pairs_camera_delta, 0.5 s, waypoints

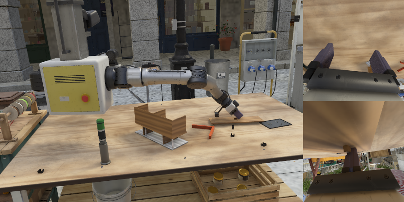R 541 90 1553, 73 68 8, 18 -30 94, 0. L -252 -147 1753, 7 95 30, 99 -2 -15, 94. Base. Camera 629, -6 -95 -30

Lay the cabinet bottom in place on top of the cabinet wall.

R: position x=+0 y=+1 z=+0 rotation rx=+0.4 ry=-0.6 rz=+1.1 grip=+1 | L: position x=-6 y=+1 z=+1 rotation rx=+0.0 ry=-0.1 rz=+0.3 | base forward=+0 left=+0 turn_left=+0.0
